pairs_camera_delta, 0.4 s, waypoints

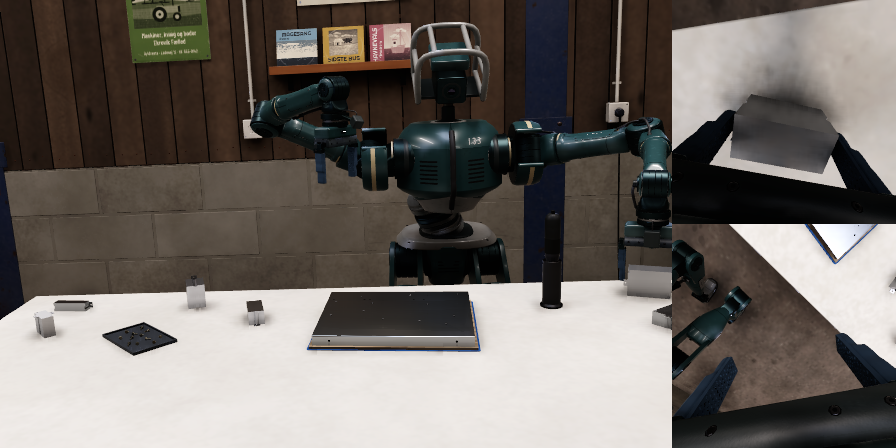R 4 -121 1706, 5 98 21, -63 19 -76, 110. L 698 117 1536, 5 98 21, 91 5 -42, 103. Base. Camera 1279, -5 -98 -21

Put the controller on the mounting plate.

R: position x=+0 y=+0 z=+0 | L: position x=+0 y=+0 z=+0 grip=-26
